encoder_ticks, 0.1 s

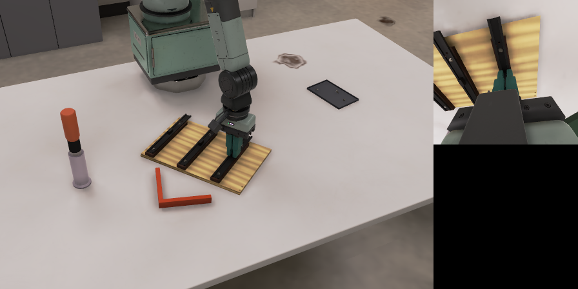R joints 4 57 7 102 -17 22 -111, 476 -18 38, 0 0 -100, 80 60 0, 7. Camera 1382 -508 884, -70 34 -63, 42 91 2
2093,2695,2129,3213,1858,2298,781,7

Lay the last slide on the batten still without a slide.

2091,2695,2130,3212,1859,2297,782,8
